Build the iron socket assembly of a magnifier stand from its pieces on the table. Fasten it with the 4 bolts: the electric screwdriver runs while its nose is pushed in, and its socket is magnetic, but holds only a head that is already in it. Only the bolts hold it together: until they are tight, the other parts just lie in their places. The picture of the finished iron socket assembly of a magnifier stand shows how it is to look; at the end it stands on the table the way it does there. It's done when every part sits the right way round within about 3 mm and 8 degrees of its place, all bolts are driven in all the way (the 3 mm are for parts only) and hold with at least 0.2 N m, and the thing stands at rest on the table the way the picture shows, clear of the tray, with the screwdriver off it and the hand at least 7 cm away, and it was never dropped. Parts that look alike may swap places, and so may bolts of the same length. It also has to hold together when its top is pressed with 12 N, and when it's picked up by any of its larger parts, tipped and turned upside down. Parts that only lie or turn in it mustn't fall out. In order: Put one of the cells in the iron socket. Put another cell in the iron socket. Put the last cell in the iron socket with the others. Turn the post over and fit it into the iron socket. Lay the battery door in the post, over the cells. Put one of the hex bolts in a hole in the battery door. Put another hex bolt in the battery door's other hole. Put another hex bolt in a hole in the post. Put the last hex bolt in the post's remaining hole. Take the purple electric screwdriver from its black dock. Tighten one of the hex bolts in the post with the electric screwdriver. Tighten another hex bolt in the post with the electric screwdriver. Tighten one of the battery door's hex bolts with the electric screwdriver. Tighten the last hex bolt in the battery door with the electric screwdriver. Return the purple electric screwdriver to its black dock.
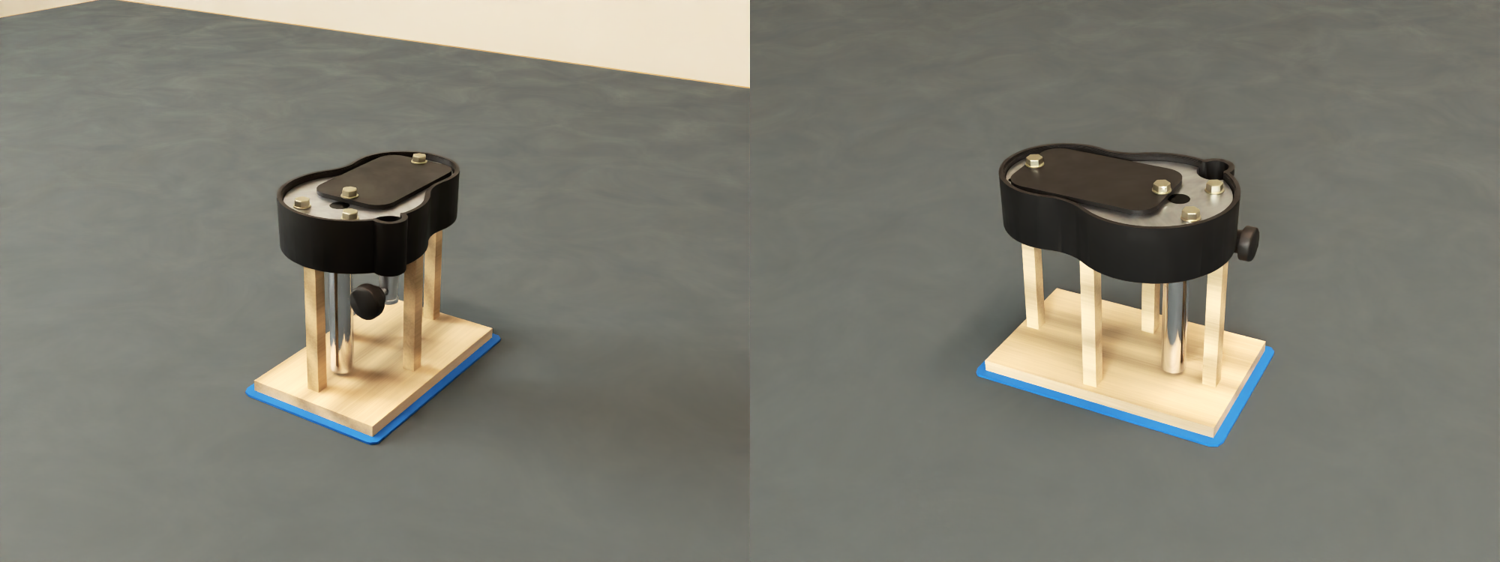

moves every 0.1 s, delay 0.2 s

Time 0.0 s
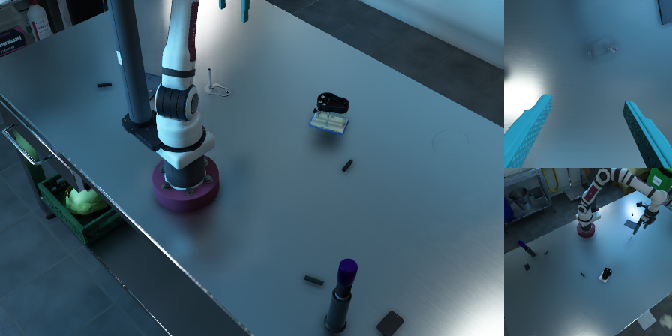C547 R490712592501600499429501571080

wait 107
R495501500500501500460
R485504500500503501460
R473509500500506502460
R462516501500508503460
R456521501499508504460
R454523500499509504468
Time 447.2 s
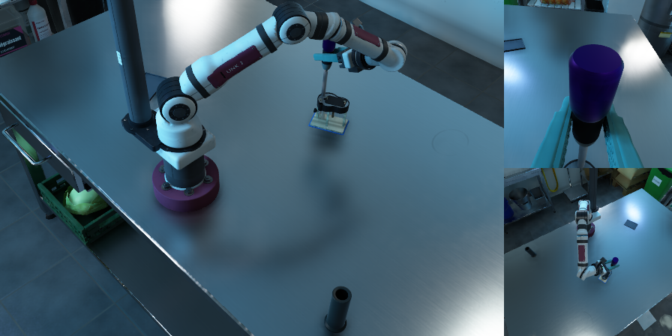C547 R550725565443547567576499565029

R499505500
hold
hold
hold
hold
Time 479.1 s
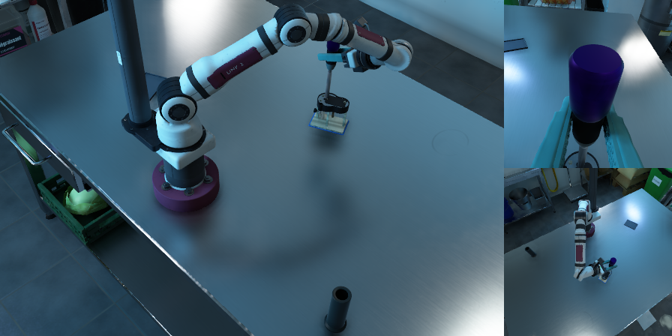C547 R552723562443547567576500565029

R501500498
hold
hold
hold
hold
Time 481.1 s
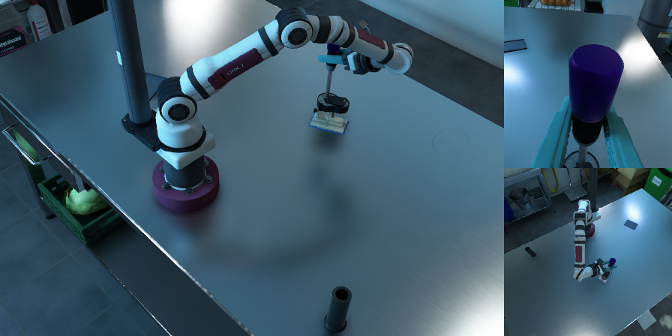C547 R552724562443546568576500565029

hold
R500505499
hold
R500506499
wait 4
R500505499
hold
R500506499
hold
hold
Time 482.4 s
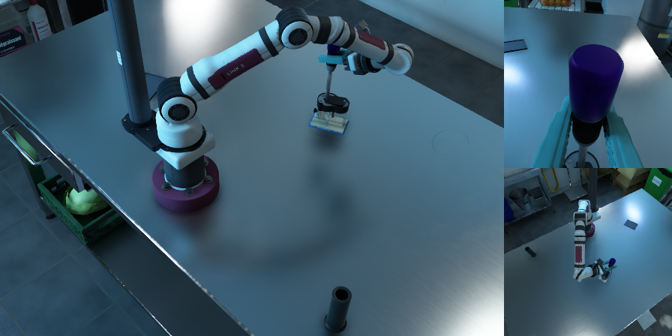C547 R552724562442546568576500565029

hold
hold
R500505499
hold
R500506499
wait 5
R500505499
hold
R500506499
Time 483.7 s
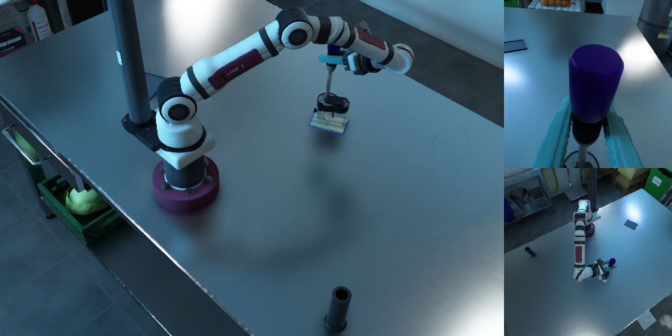C547 R552724562442545568576500565029

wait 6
R500504499
R500500500
R500496500
R500497499
hold
hold
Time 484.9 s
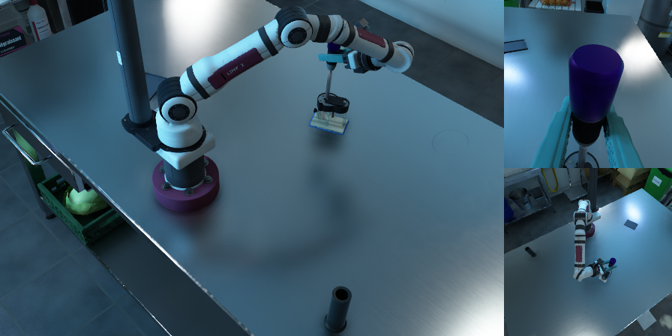C547 R552723562443547567576500565029

hold
hold
R501500500
R501501501
hold
R501502501
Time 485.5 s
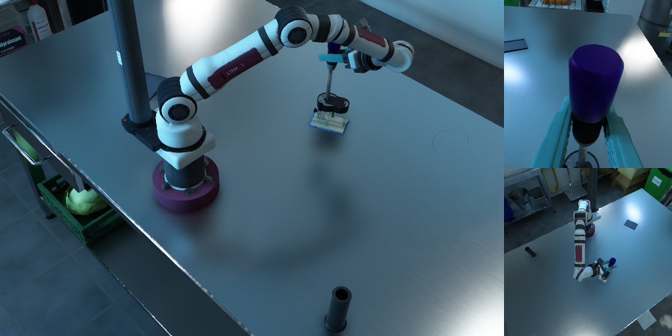C547 R553723562442547567576500565029

R500502500
hold
hold
R499501499
R499502499
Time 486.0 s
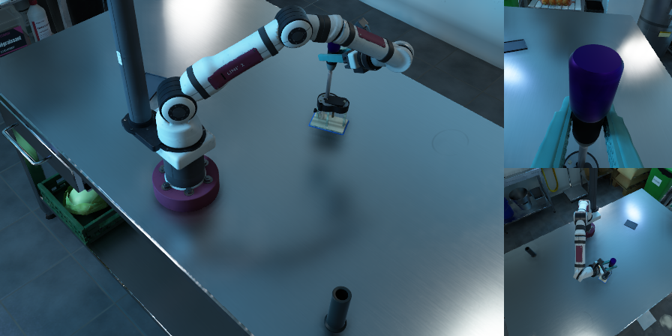C547 R552723562442546567576500565029

hold
R500501498
R500501498
R500502498
hold
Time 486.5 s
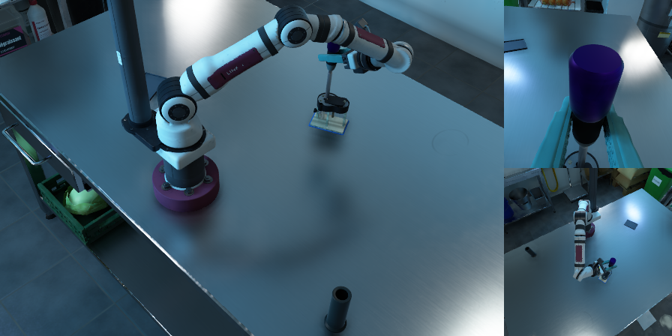C547 R552723562443546568576499565029

R501502498
hold
R501502499
R501503499
R502502500
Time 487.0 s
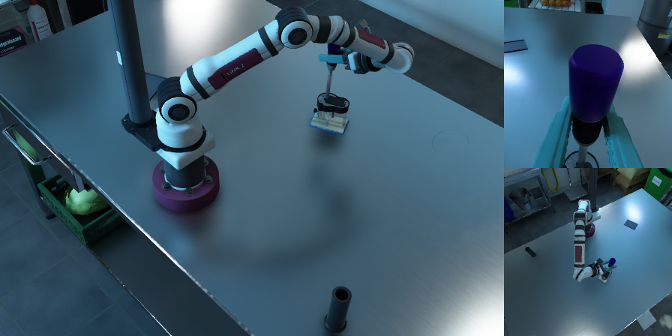C547 R552723561442546568576500565029

hold
R501502500
R500503500
R500502500
hold
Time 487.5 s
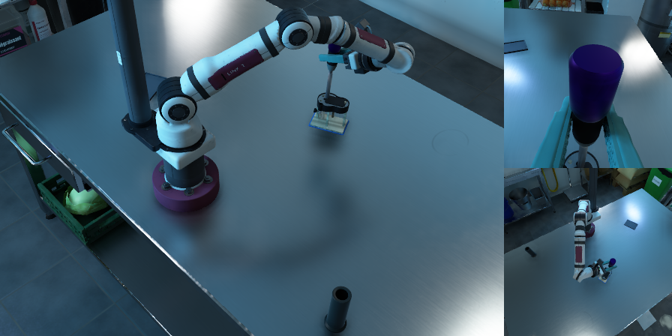C547 R553723562442546568576501565029

R500502499
hold
hold
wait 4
R500504499
R500505499
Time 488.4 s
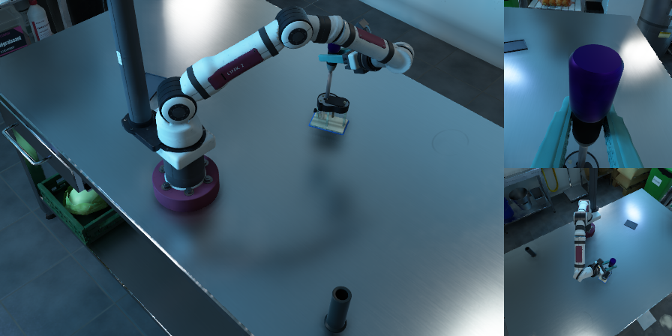C547 R553723562442546568576500565029

hold
R500504499
hold
R500505499
hold
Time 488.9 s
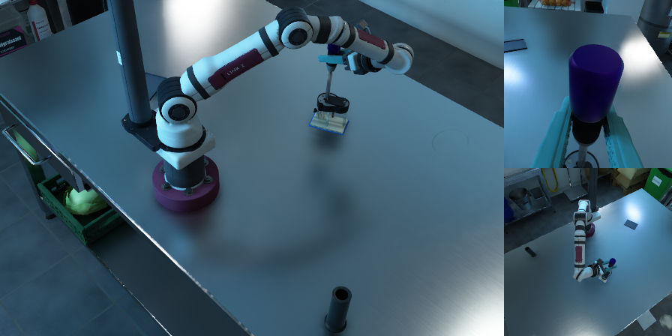C547 R552724562442546568576500565029

hold
hold
R500506500
hold
R500505499
hold
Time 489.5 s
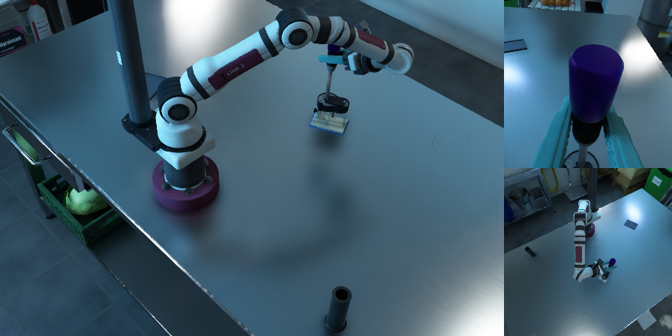C547 R553724562442546568576500565029

hold
hold
hold
R500506499
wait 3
R500505500
hold
hold
R500506499
hold
R500505499
hold
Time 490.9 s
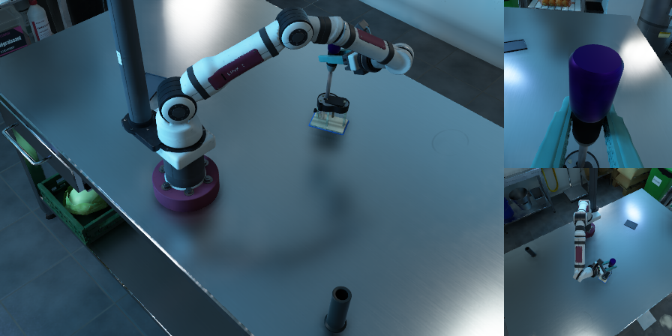C547 R553724562442546568576500565029

hold
hold
R500506499
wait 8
R500505500
R499501500
R499497499
R500496499
hold
hold
hold
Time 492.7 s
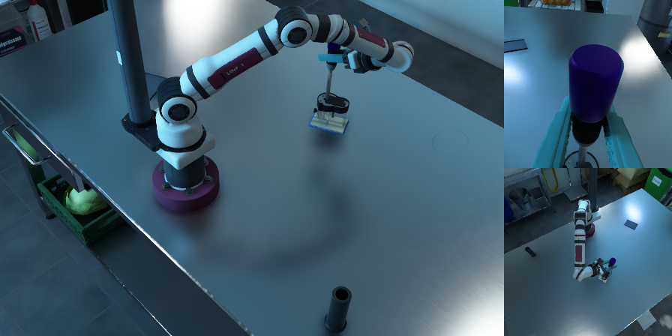C547 R552723562443547567576500565029

hold
hold
hold
R501499501
hold
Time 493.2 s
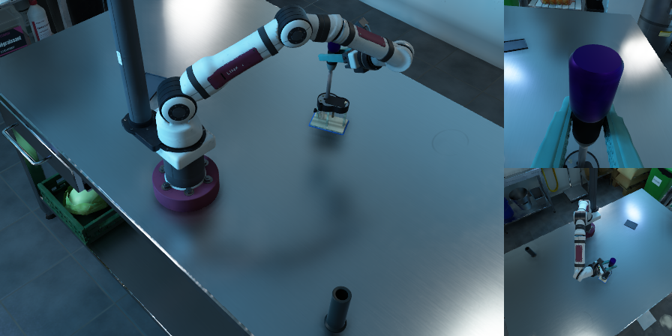C547 R552723562443547567576500565029

R500499501
R499499501
hold
R499499500
R499500499
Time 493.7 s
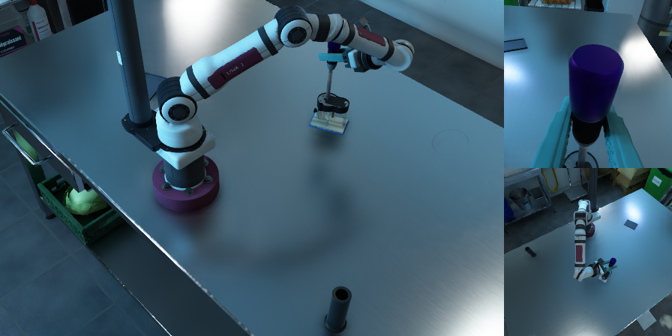C547 R553723562443547567576500565029

hold
R499500498
hold
R500500498
hold
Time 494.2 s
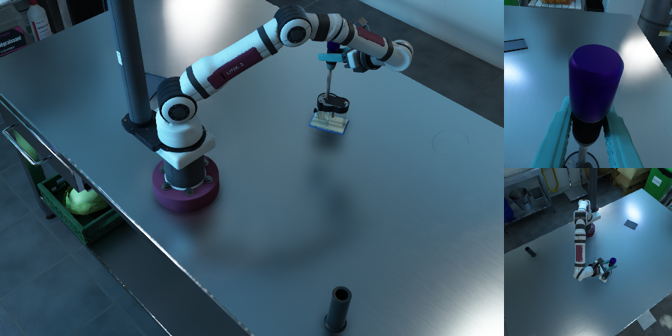C547 R552723562443547567576500565029

R501500499
hold
R501500500
hold
R501500500
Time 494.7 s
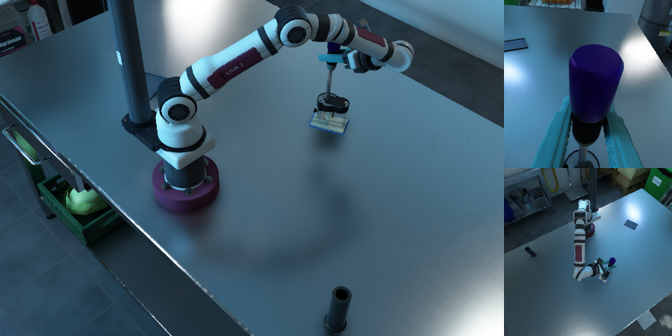C547 R552723561443547567576500565029

R501500501
hold
R500500501
R500500501
R500499500
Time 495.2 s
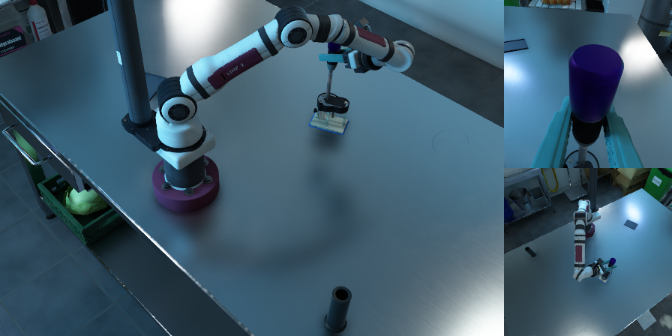C547 R553723561442547567576500565029

hold
R499499499
hold
hold
hold
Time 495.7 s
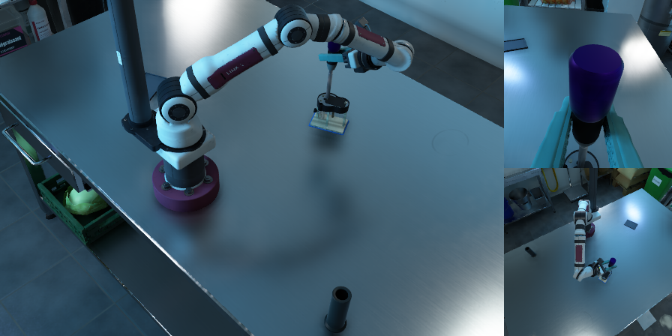C547 R553723561443547567576500565029

hold
hold
R501500500
hold
hold
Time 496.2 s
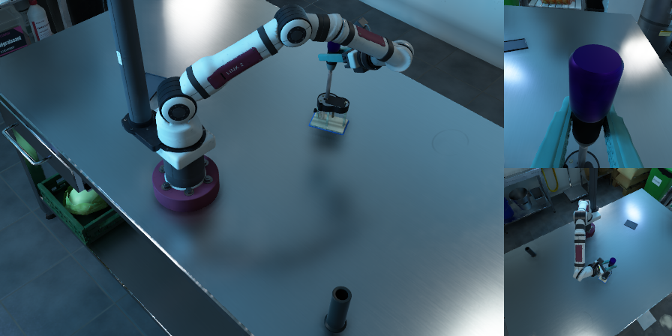C547 R552723561443547567576500565029

R500500500
hold
hold
hold
hold
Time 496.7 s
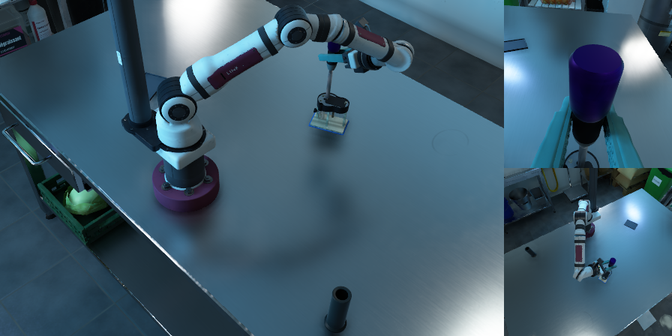C547 R552723561443547567576500565029

R501501500
R501502501
hold
R500502500
R499502500
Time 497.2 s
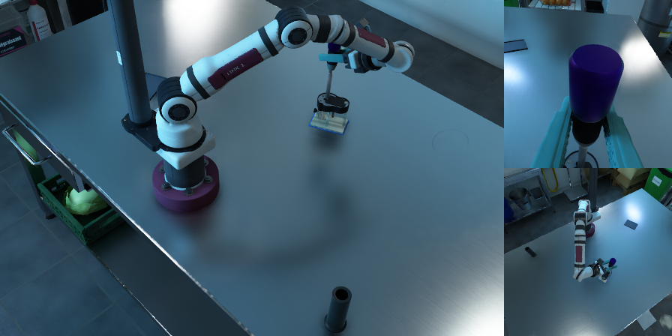C547 R553723562442546567576500565029

hold
R499502499
hold
R499501498
R499502498
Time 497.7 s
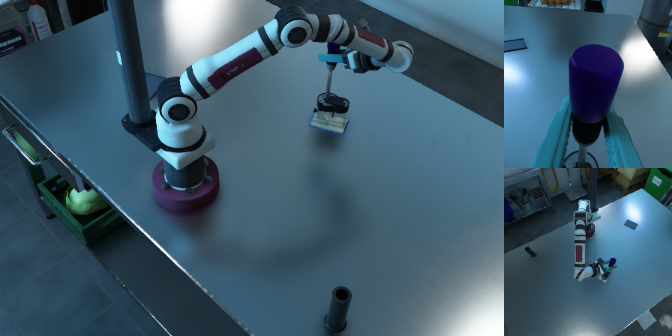C547 R552723562443546568576499565029

R499502497
R500502497
R501502498
hold
R501502498
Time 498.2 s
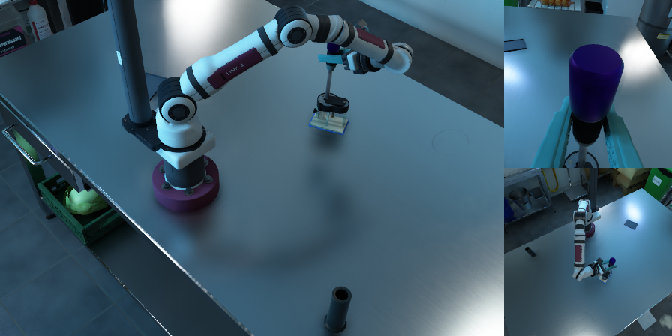C547 R552723561443546568576499565029

R502502498
R502503499
R501503500
R501502500
R501502500
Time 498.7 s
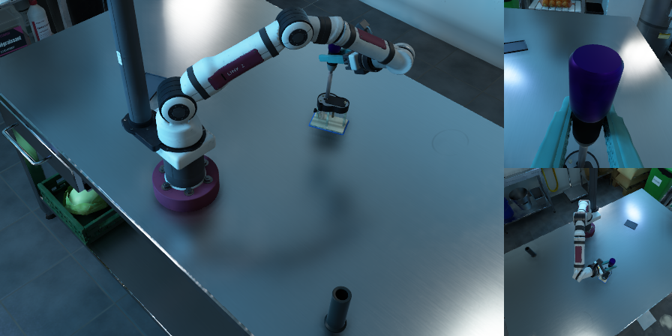C547 R553723561442545568576500565029

hold
R500502500
R500502499
R499502499
hold
